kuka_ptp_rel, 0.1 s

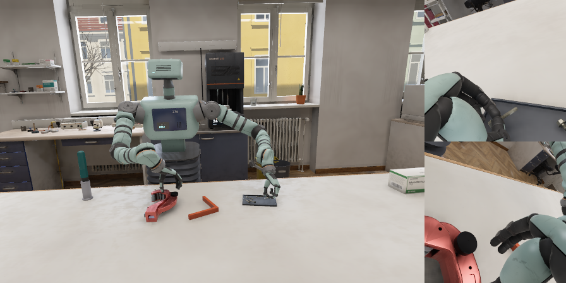R joints 62 10 -30 65 111 -116 -35, 495 29 83, 1 0 -100, -50 87 0, 56, tips 13 5 104, 18 73 105, 3 74 105. L joints 11 65 -14 93 57 -45 76, 513 458 18, 23 -35 -91, -84 -55 0, 0, tips 15 -34 90, 16 -46 91, 6 -37 57. Torso joints 221. Base. Camera 1520 168 515, -97 5 -22, 6 100 -3

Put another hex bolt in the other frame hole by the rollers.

R: GRIP(55.6)
L: PTP_REL {A1 -0.15, A2 0.75, A3 0.38, A4 0.83, A5 0.59, A6 -0.64, A7 0.55}
